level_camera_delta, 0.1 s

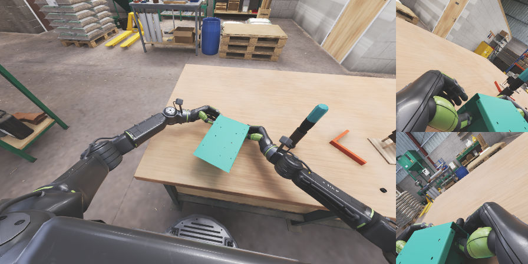R 188 465 391, -84 25 48, 50 -2 87, 0, tips 14 41 124, 18 51 124, 4 52 125, -13 53 121, -28 53 109. L 96 456 442, 85 26 -47, -50 8 -86, 19, tips 15 -30 124, 21 -64 125, 4 -64 125, -13 -65 121, -27 -66 109. Base. Head 9 50. Camera 1288, 0 77 64, 100 0 0

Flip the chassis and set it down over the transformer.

R499503501498501501500t506536480i501488494m501492496r502490495l502496498 L513505494500500500501t500501500i500500500m500500500r500500500l500500500 B500500500
